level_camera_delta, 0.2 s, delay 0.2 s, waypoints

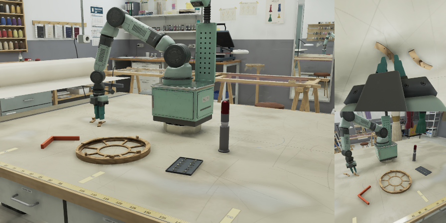R -374 424 1791, 0 100 0, -83 0 56, 23. Camera 465, 0 22 98, 100 0 0

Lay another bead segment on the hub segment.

R500514500500500500496
